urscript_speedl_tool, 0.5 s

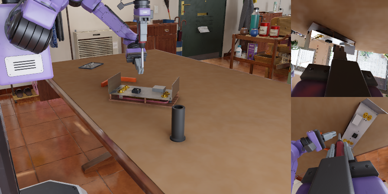R -18 155 1148, -1 100 0, 28 0 -96, 28. L -28 309 1182, 23 59 -78, 96 0 28, 2. Base. Camera 1155, -1 35 94, 100 2 0

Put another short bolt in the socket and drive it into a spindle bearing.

speedl(in_tool([0.000, -0.023, 0.004, 0.00, 0.00, 0.00]), a=5) # right
rq_move(255) # right
speedl(in_tool([0.000, 0.000, 0.000, 0.00, 0.00, 0.00]), a=5) # left
rq_move(255) # left
set_base([0.000, 0.000, 0.000])
